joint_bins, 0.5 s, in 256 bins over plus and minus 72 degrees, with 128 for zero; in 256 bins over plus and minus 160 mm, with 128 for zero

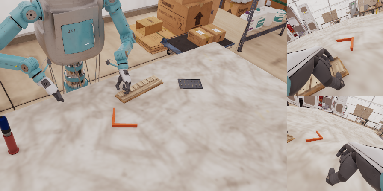R joints 10 60 -16 123 51 -53 46, 445 -259 111, 0 41 -91, 100 0 0, 30, tips 16 16 107, 16 78 108, 6 43 74. L joints 18 24 -39 110 4 -57 61, 484 83 28, 15 -40 -91, -99 -10 -12, 30, tips 16 -16 107, 16 -78 107, 7 -44 74. Torso joints 291. Base. Camera 1553 -586 1060, -61 47 -64, 58 82 6

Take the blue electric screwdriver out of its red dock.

128 128 128 128 128 128 128 79 128 128 128 128 128 128 128 128 128 126 134 132 138 133 123 128 79 128 128 128 128 128 128 128 128 128 128 128 128 128
